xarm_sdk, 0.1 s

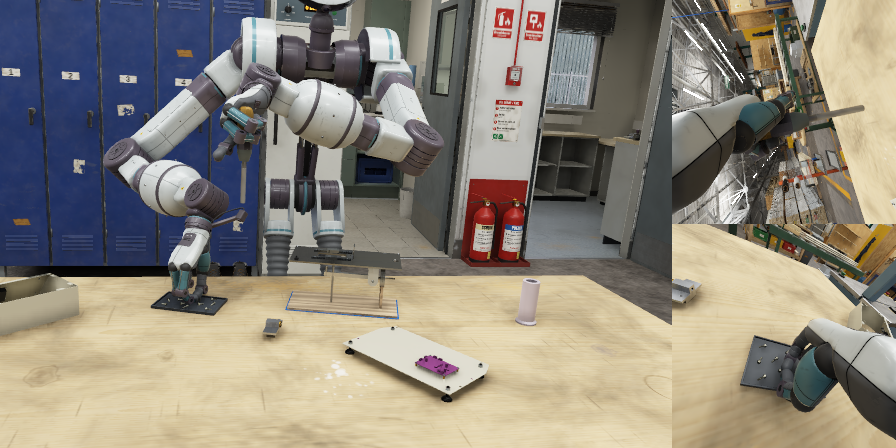R 616 -354 1, 7 11 -99, 82 -57 -1, 0, tips 24 50 132, 28 66 135, 9 55 82. L 793 -214 398, 78 47 -41, -55 83 -10, 0, tips 84 -118 98, 31 -50 97, 8 -46 75. Base. Camera 1966 -312 532, -95 20 -24, 19 98 6
right.set_servo_cartesian([616.4, -353.9, 0.7, -179.7, -7.2, 55.3])
right.set_gripper_position(0)
right.move_thumb(24.3, 50.0, 132.5)
right.move_index(28.2, 66.0, 134.7)
right.move_middle(8.7, 54.9, 81.9)
left.set_servo_cartesian([792.7, -213.7, 397.7, -166.8, 65.1, -134.3])
left.set_gripper_position(0)
left.move_thumb(84.0, -118.2, 97.8)
left.move_index(31.0, -49.7, 97.1)
left.move_middle(7.8, -46.1, 74.7)
base.move(0.0, 0.0, 0.0)

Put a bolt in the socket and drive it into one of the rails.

right.set_servo_cartesian([616.6, -353.6, 0.2, -179.7, -7.2, 55.3])
right.move_thumb(25.0, 52.1, 131.5)
right.move_index(28.7, 64.0, 133.8)
right.move_middle(8.7, 54.4, 81.8)
left.set_servo_cartesian([792.4, -213.5, 398.3, -166.8, 64.8, -134.4])
left.move_thumb(83.5, -118.0, 98.4)
left.move_index(31.5, -50.0, 92.2)
left.move_middle(7.7, -48.5, 70.4)
base.move(0.1, 0.0, 0.0)
